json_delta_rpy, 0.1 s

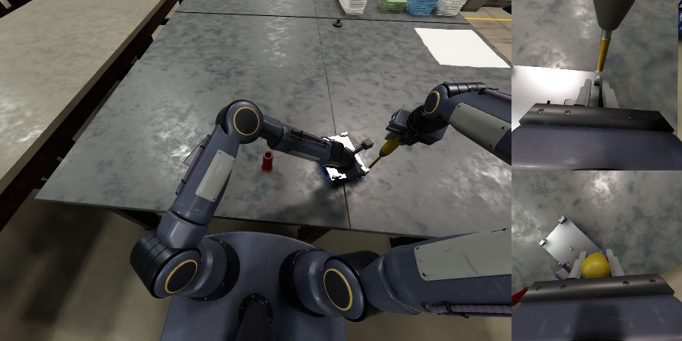R 466 -385 240, 38 -17 -91, -41 -91 0, 34. L 453 -352 72, 23 -73 -65, -96 -29 0, 20. Base. Camera 40 5 691, 51 6 -86, 11 -99 0

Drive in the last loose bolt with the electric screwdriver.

{"right": {"position": {"x": -0.1, "y": 1.5, "z": -2.7}, "grip": 0.00}}
